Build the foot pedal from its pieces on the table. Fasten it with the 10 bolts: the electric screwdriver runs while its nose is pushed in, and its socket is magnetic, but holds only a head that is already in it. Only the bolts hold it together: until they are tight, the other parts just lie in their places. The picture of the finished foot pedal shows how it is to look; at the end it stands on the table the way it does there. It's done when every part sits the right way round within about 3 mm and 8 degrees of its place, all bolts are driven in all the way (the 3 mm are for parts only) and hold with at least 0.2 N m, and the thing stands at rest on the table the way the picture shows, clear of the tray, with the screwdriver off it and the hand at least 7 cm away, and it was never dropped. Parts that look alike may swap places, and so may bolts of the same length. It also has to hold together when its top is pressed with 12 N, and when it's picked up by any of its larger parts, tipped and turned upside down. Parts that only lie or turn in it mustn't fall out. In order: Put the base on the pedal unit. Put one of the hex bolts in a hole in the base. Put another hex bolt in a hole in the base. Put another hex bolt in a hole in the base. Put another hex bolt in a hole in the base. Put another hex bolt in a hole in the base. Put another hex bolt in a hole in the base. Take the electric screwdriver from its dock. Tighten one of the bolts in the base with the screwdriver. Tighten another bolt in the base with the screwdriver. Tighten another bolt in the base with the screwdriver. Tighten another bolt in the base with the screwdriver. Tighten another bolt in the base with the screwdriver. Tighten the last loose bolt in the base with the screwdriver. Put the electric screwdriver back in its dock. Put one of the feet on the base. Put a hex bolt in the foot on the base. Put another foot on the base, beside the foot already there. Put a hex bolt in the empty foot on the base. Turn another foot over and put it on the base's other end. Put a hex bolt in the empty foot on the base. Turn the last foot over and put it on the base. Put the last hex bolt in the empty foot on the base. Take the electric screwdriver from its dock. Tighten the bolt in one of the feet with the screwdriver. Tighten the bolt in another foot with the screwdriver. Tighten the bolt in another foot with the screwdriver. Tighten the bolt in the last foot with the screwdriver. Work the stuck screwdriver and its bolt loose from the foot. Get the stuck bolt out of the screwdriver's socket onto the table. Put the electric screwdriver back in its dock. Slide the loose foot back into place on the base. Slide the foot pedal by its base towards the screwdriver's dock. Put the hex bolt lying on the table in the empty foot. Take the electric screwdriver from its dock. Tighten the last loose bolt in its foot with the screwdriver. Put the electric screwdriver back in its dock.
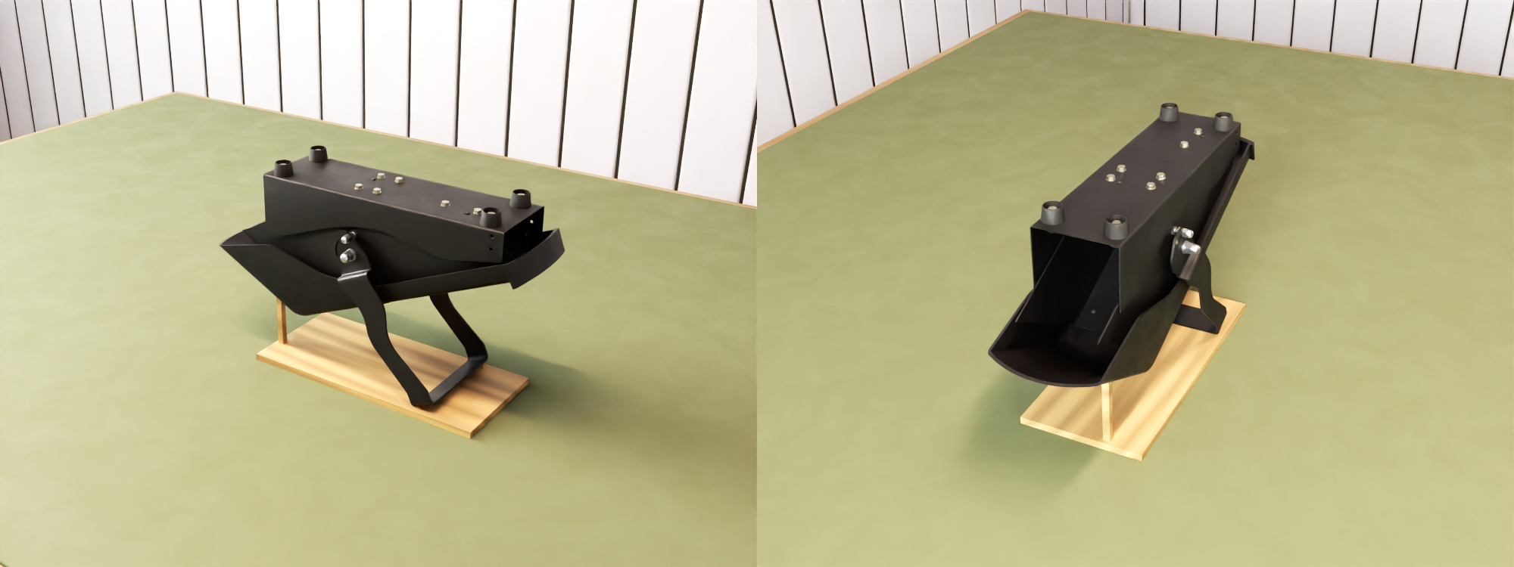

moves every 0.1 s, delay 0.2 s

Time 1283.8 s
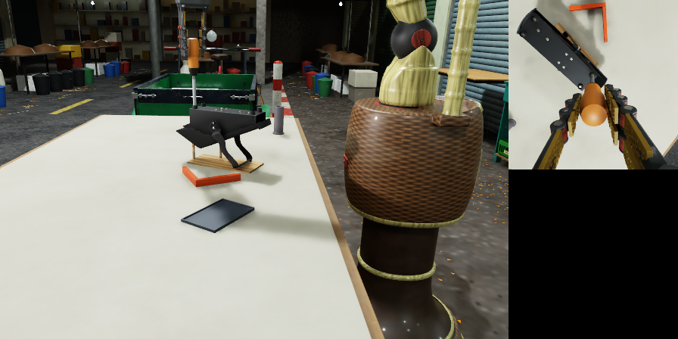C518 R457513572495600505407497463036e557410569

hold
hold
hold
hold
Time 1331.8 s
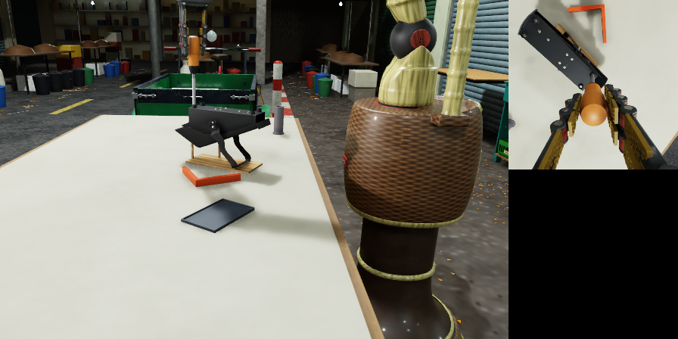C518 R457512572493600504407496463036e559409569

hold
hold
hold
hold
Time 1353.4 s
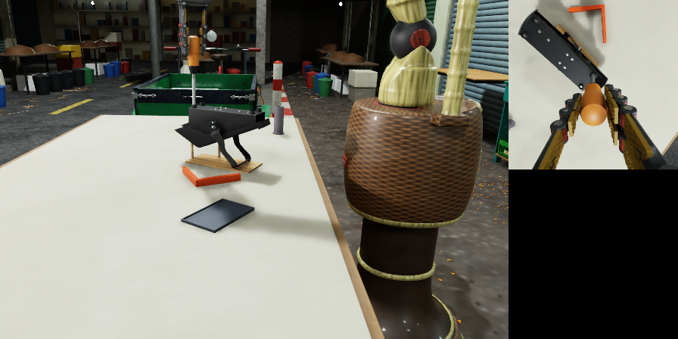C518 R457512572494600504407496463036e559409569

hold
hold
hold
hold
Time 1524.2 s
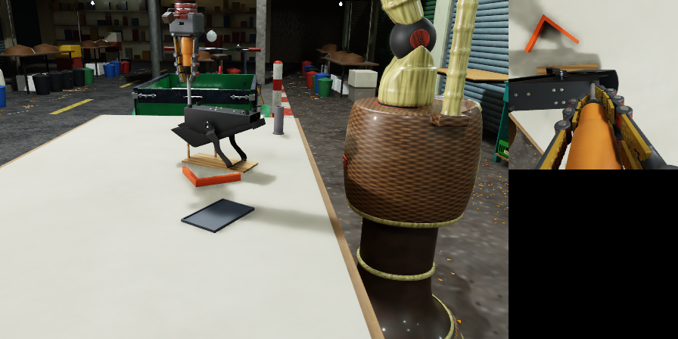C518 R452532570500600505411498546025e548418569

hold
hold
hold
hold
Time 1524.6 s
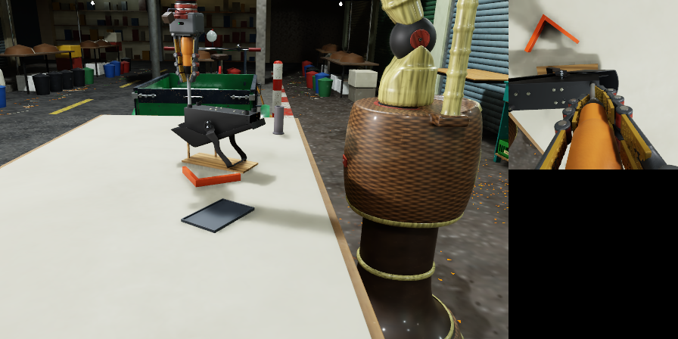C518 R452532570500600505411498546025e548418569

hold
hold
hold
hold
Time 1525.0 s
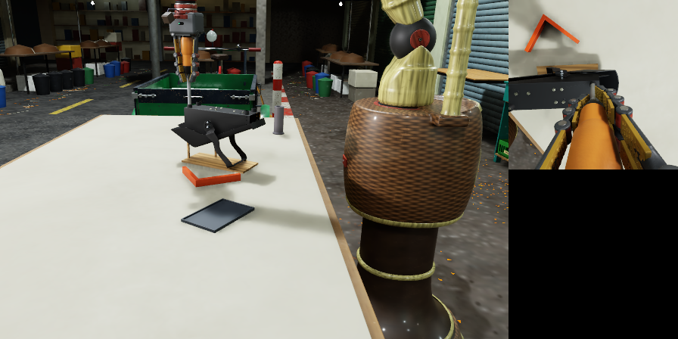C518 R452532570500600505411498546025e547418569

hold
hold
hold
hold
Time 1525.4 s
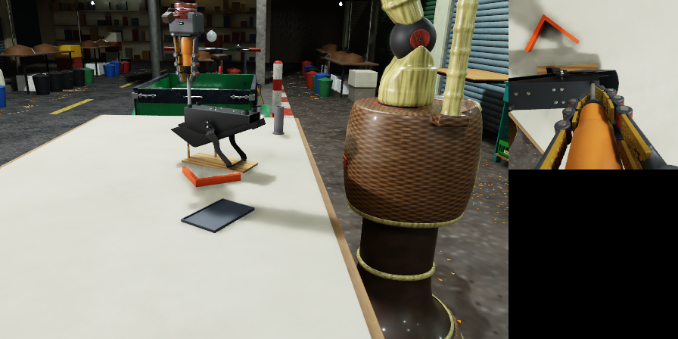C518 R452532570500600505411498546025e547418569

hold
hold
hold
hold
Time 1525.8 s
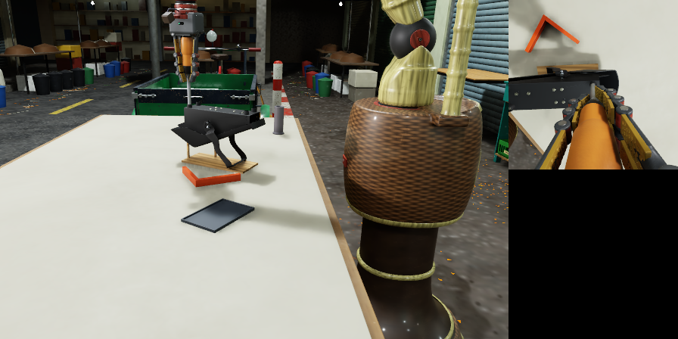C518 R452532570500600505411498546025e547418569

hold
hold
hold
hold
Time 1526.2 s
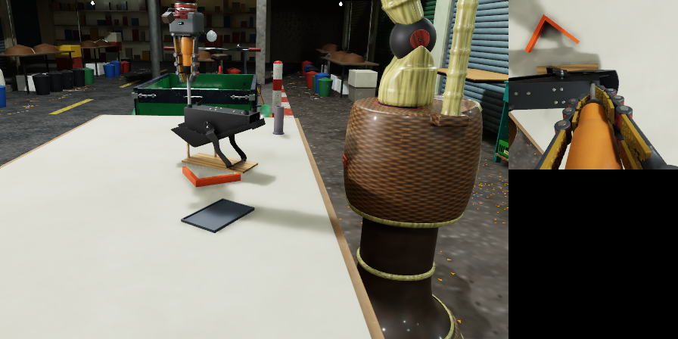C518 R452532570500600505411498546025e547418569

hold
hold
hold
hold
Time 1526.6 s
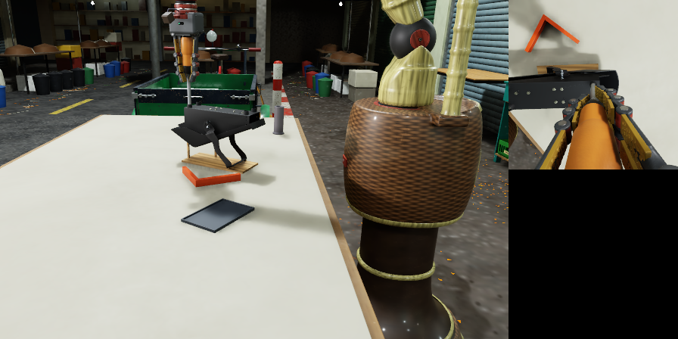C518 R452532570500600505411498546025e547418569

hold
hold
hold
hold
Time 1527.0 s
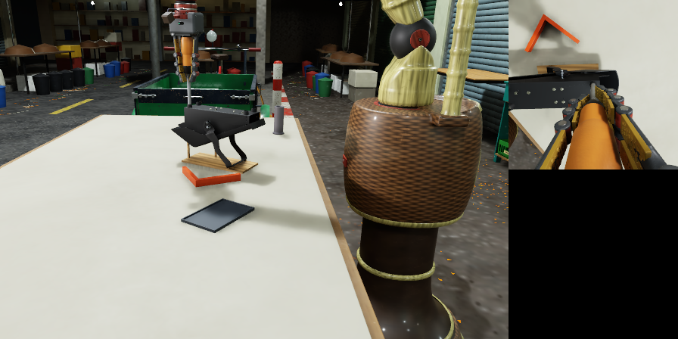C518 R452532570501600505411498546025e547418569

hold
hold
hold
hold
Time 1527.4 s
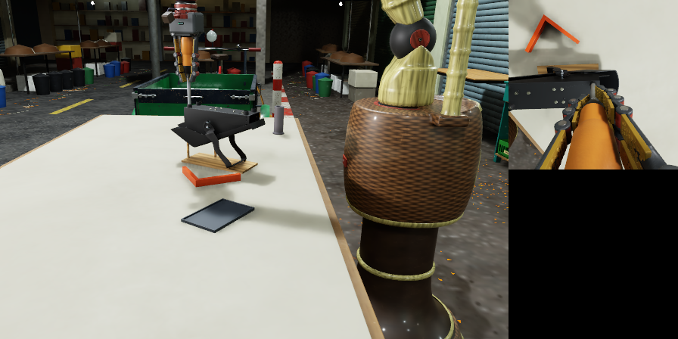C518 R452532570500600504411498546025e547418569

hold
hold
hold
hold
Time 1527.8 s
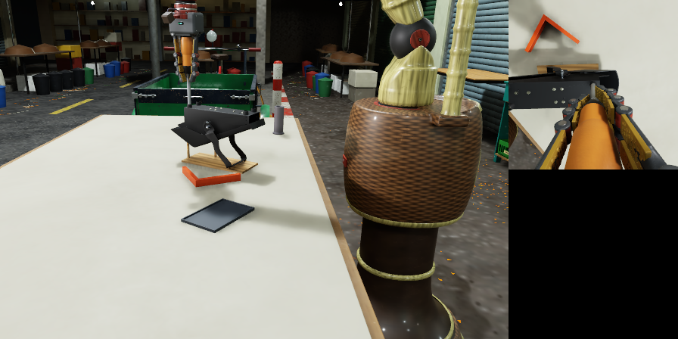C518 R452532570500600505411498546025e547418569

hold
hold
hold
hold
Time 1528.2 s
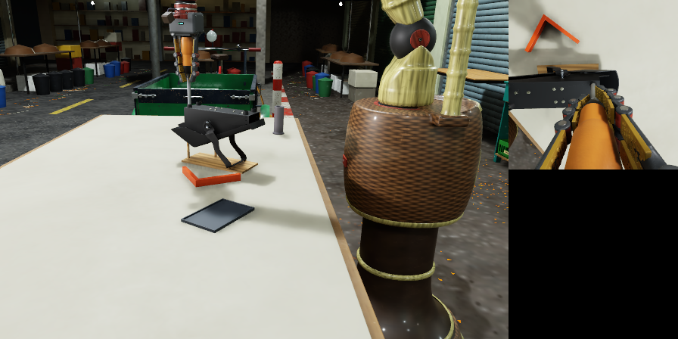C518 R452532570500600505411498546025e547418569

R501496501
hold
hold
hold
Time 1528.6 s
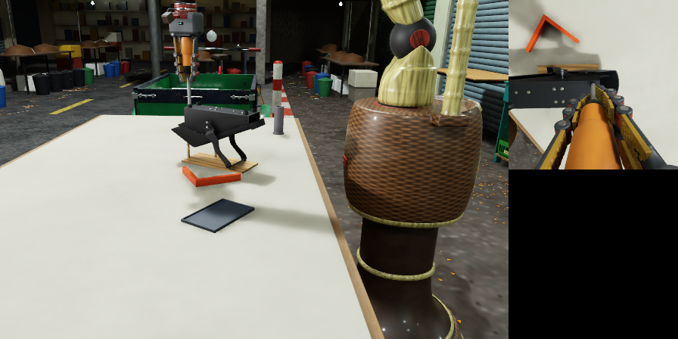C518 R452532570501600505411498546025e547418569

hold
hold
hold
hold
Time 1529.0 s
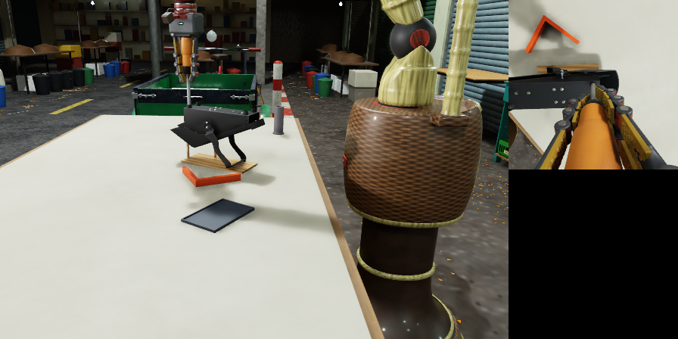C518 R452533570500600504411498546025e547418570

hold
hold
hold
hold
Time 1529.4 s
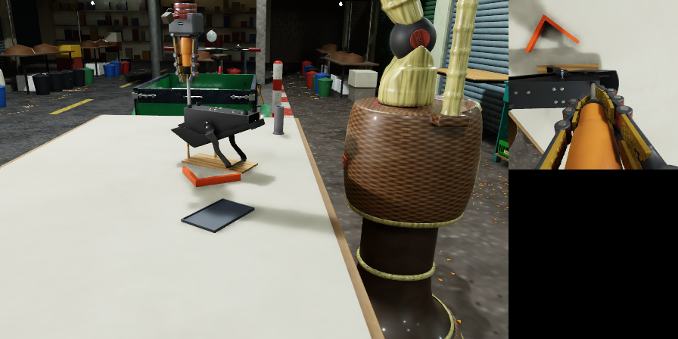C518 R452533570501600504411499546025e547418569

hold
hold
hold
hold
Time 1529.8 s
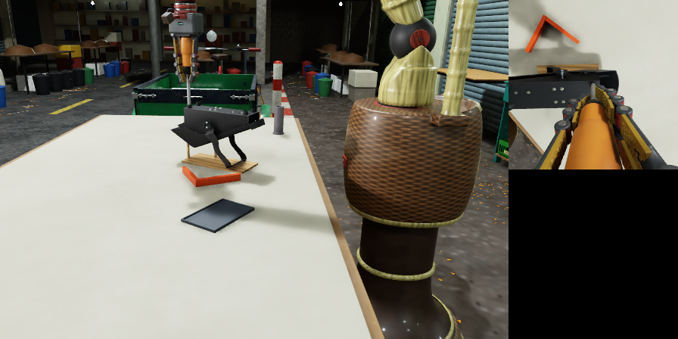C518 R452533570501600504411499546025e547418569

hold
hold
hold
hold
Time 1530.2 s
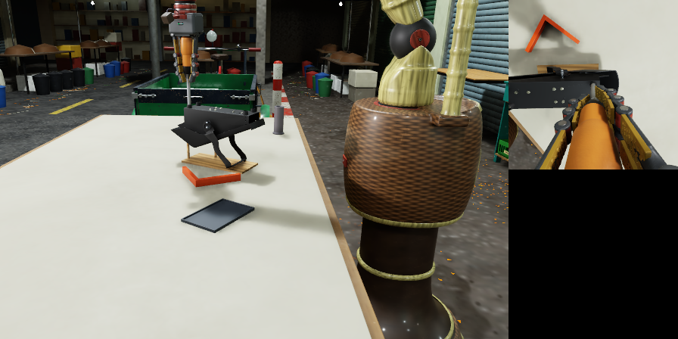C518 R452533570501600504411499546025e547418569

hold
hold
hold
hold
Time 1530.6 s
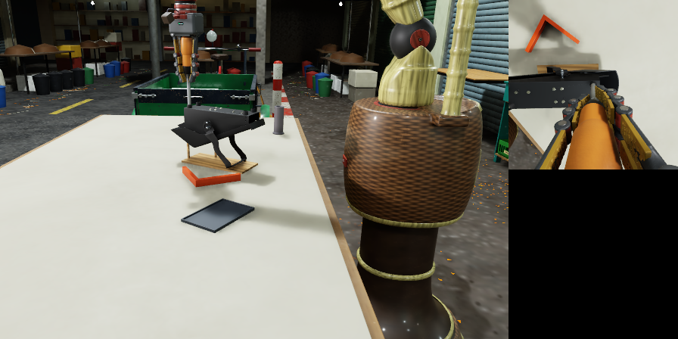C518 R452533570501600504411499546025e547418569

hold
hold
hold
hold
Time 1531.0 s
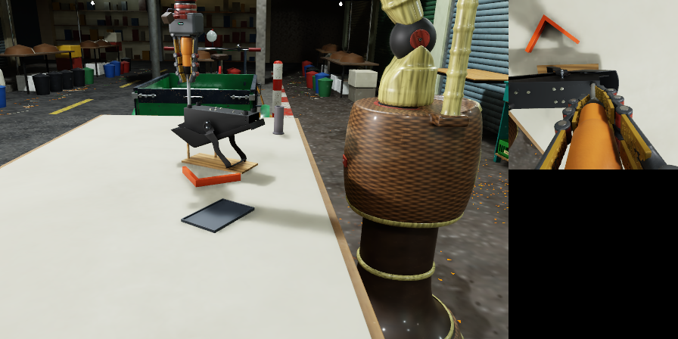C518 R452533570501600504411499546025e547418570

hold
hold
hold
hold
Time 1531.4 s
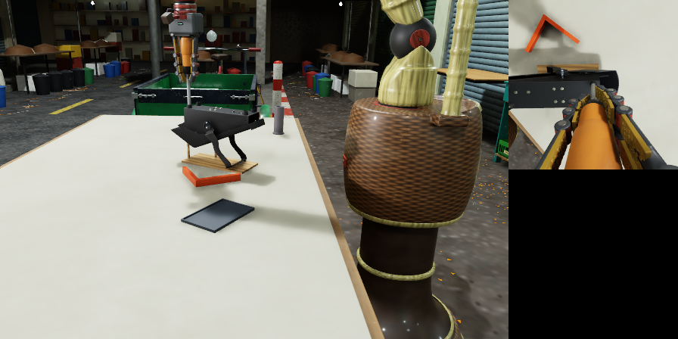C518 R452533570501600505411499546025e547418569

hold
hold
hold
hold
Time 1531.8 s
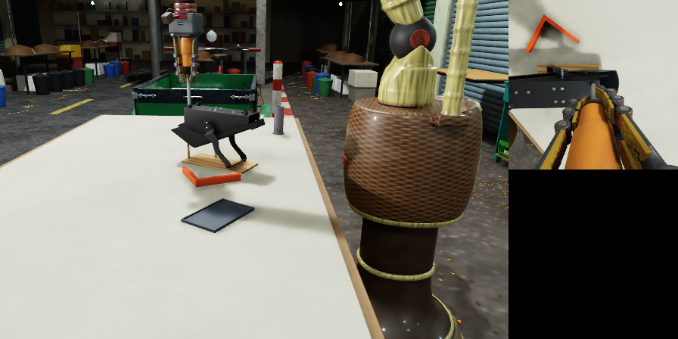C518 R452533570501600504411499546025e547418569

hold
hold
hold
hold
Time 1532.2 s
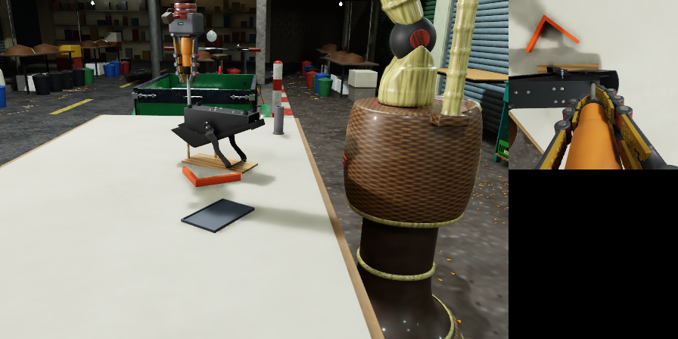C518 R452533570501600504411499546025e547418569

hold
hold
hold
hold
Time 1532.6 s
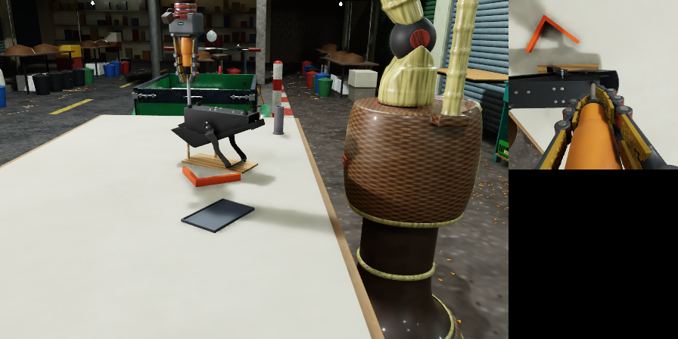C518 R452533570501600504411499546025e547418570

hold
hold
hold
hold
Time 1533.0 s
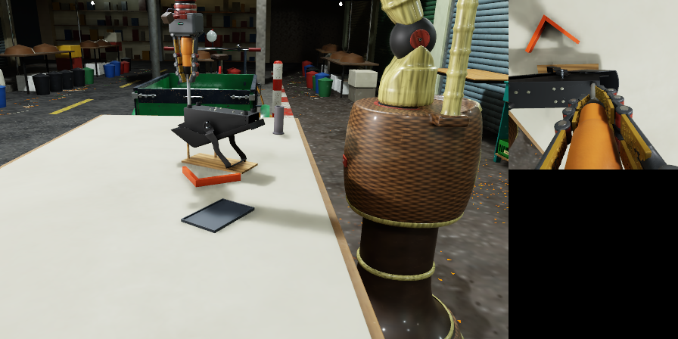C518 R452533570501600504411499546025e547418569

hold
hold
hold
hold
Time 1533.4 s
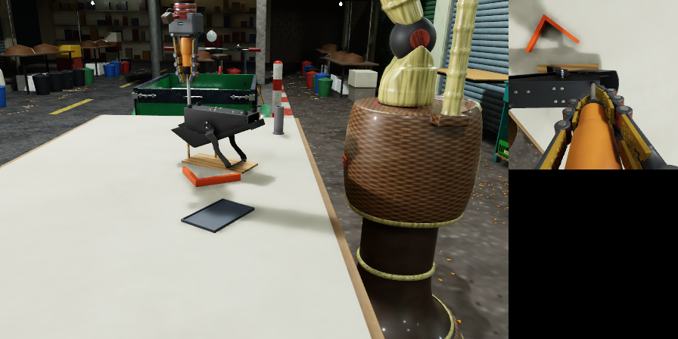C518 R452533570501600504411499546025e547418569

hold
hold
R502495501
hold
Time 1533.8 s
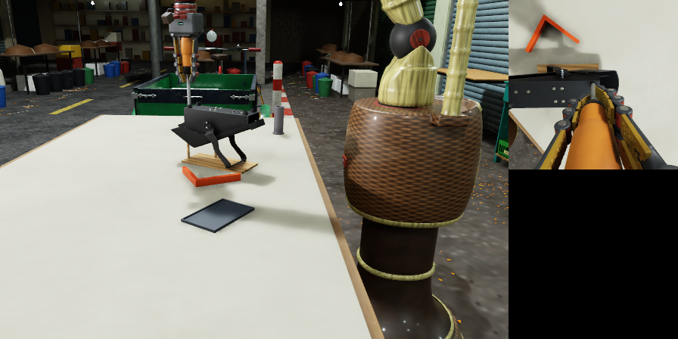C518 R452533570501600504411499546025e547418569

hold
hold
hold
hold
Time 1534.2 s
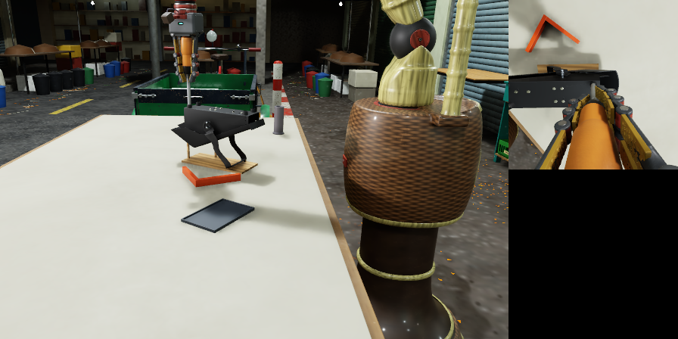C518 R452533570501600504411499546025e547418569

hold
hold
hold
hold
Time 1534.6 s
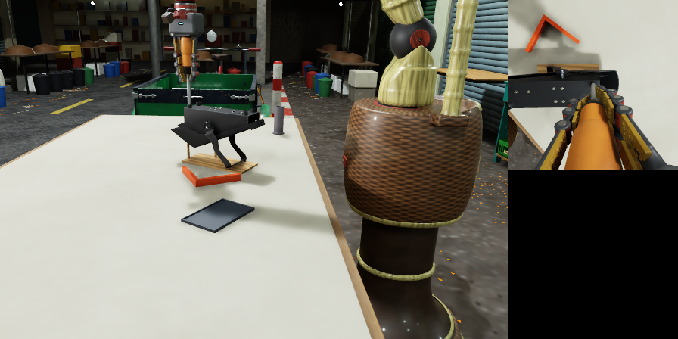C518 R452533570501600504411499546025e547418569

hold
hold
hold
hold
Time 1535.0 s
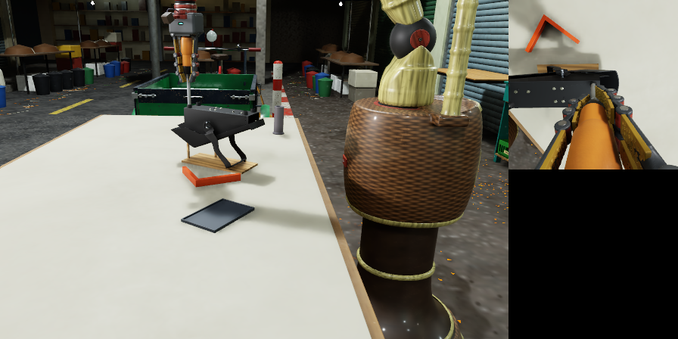C518 R452533570501600504411499546025e547418569

hold
hold
hold
hold
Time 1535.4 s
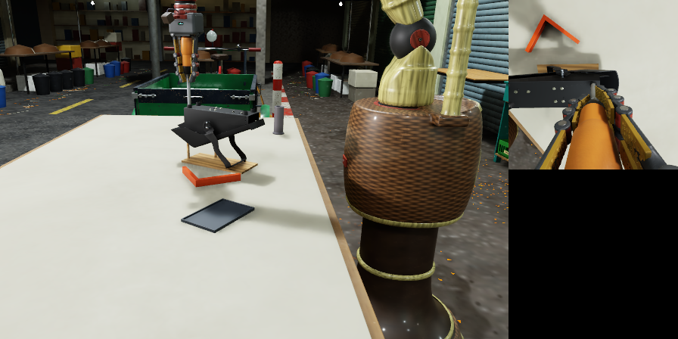C518 R452533570501600504411499546025e547418569

hold
hold
hold
hold
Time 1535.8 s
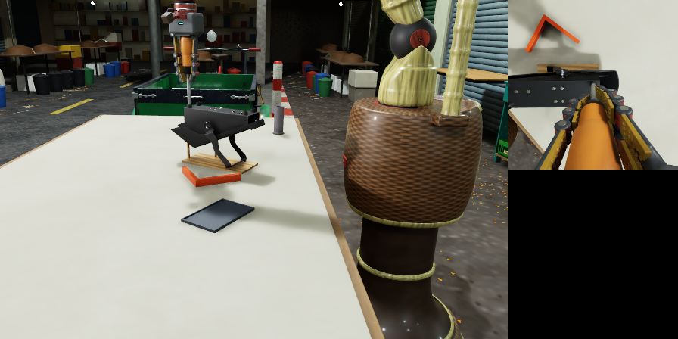C518 R452533570501600504411499546025e547418569

hold
hold
hold
hold
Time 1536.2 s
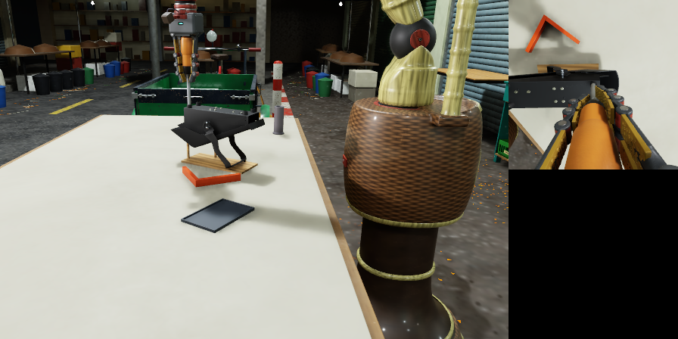C518 R452533570501600504411499546025e547418570

hold
hold
hold
hold
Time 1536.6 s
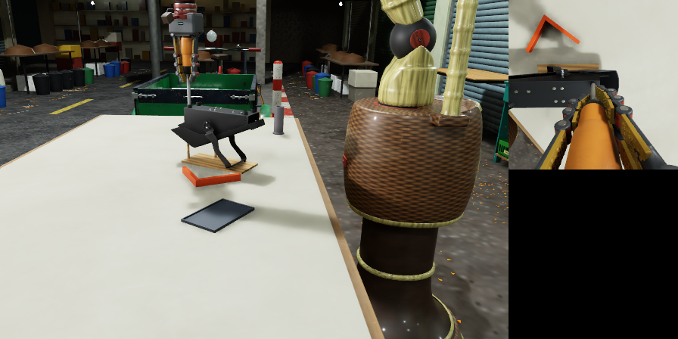C518 R452533570501600504411499546025e547418569

hold
hold
hold
hold
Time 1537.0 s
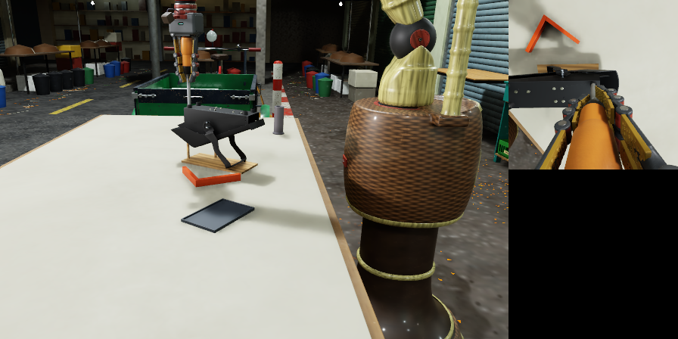C518 R452533570501600504411499546025e547418569

hold
hold
hold
hold
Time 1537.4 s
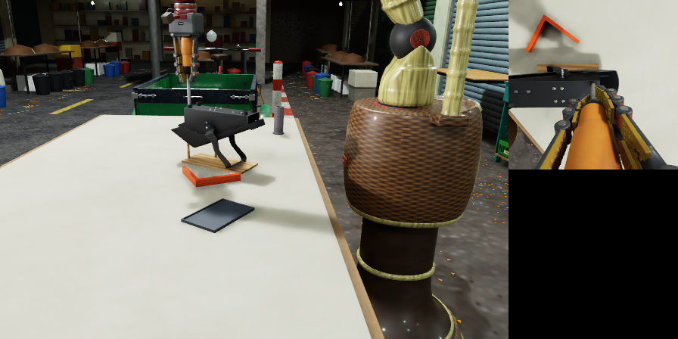C518 R452533570501600504411499546025e547418569

hold
hold
hold
hold
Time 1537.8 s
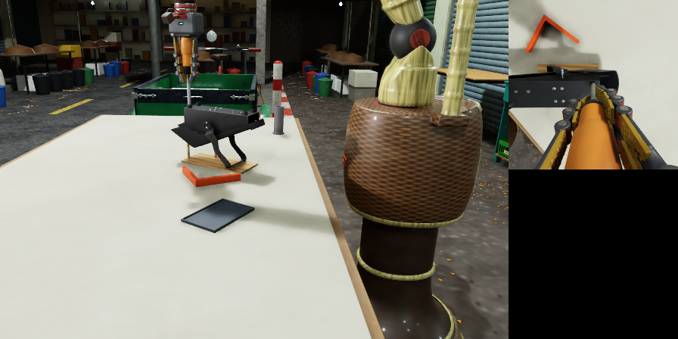C518 R452533570501600504411499546025e547418569

hold
hold
hold
hold
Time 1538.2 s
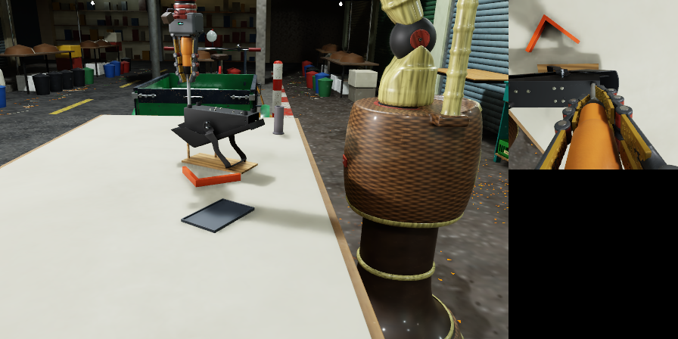C518 R452533570501600504411499546025e547418569

hold
hold
hold
hold
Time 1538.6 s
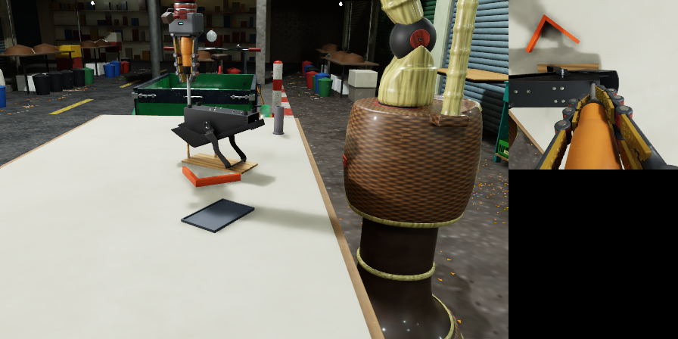C518 R452533570501600504411499546025e547418569

hold
hold
hold
hold
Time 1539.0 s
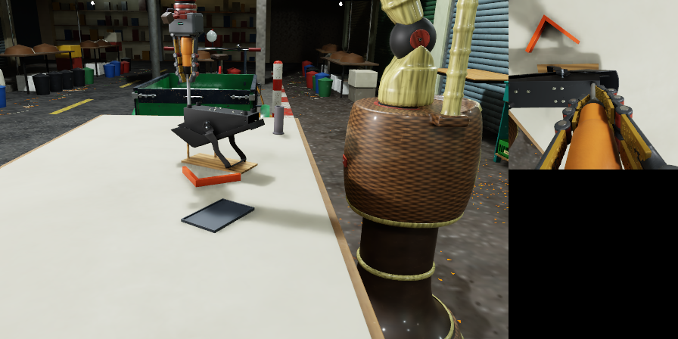C518 R452533570501600504411499546025e547418569

hold
hold
hold
hold
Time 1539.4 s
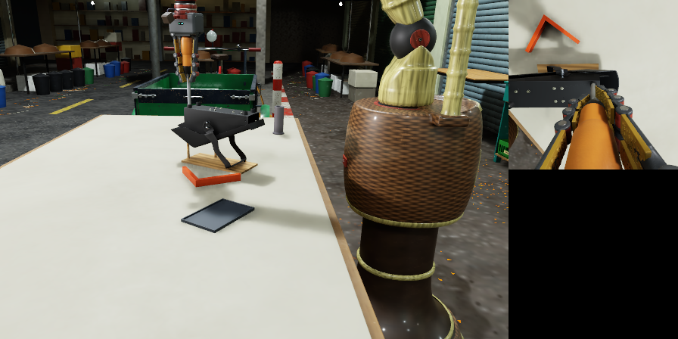C518 R452533570501600504411499546025e547418569

hold
hold
hold
hold
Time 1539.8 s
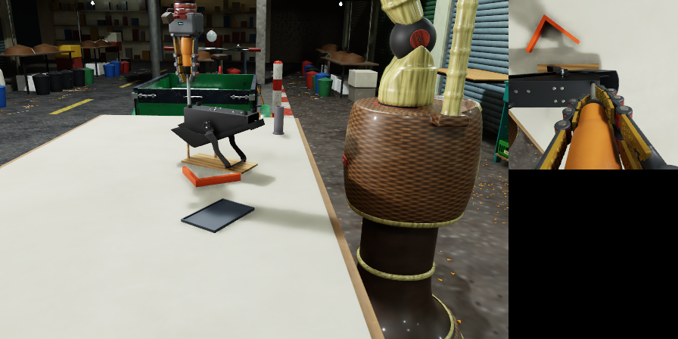C518 R452533570501600504411499546025e547418569

hold
hold
hold
hold
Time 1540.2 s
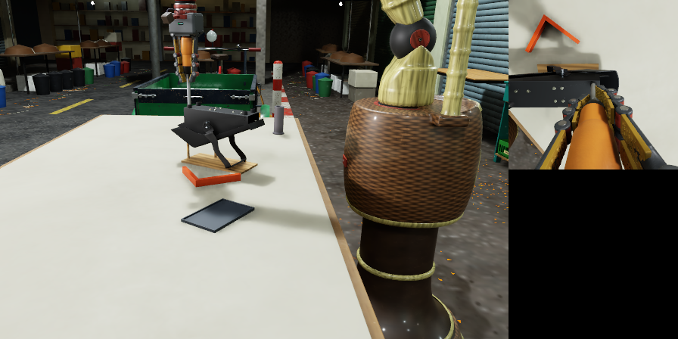C518 R452533570501600504411499546025e547418569

hold
hold
hold
hold
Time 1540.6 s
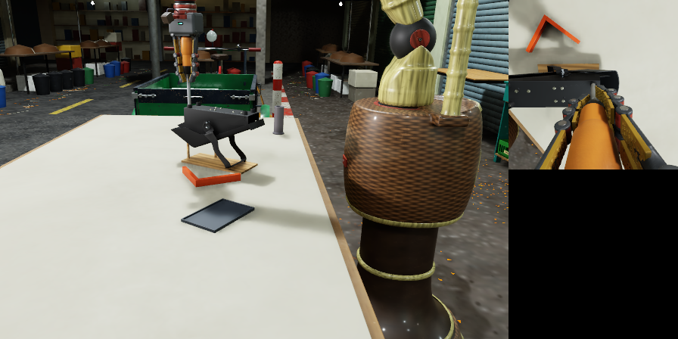C518 R452533570501600504411499546025e547418569

hold
hold
hold
hold
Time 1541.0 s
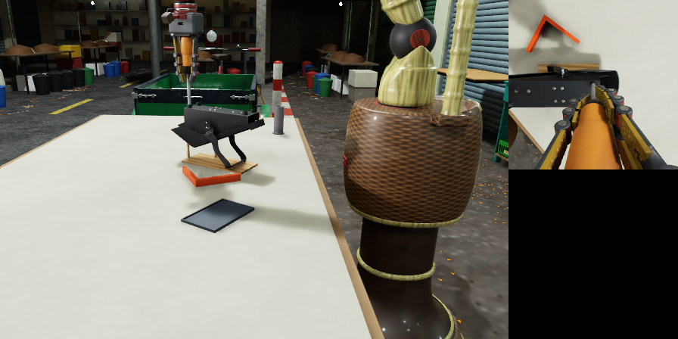C518 R452533570501600504411499546025e547418569

hold
hold
hold
hold
